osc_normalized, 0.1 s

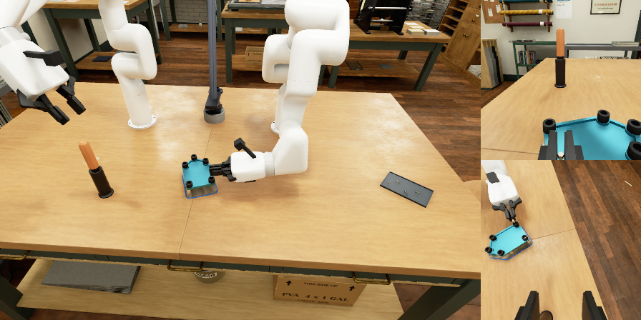R 576 -242 1120, 15 55 -82, 96 -26 0, 40. L 467 80 855, 10 -99 -12, -99 -10 0, 6. Camera 1093 190 1427, -76 -5 -64, -7 100 1

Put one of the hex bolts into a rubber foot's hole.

[0.000, 0.000, 0.000, 0.000, 0.000, 0.000, 0.09, 0.002, -0.006, -0.020, 0.000, 0.000, 0.000, 1.00]
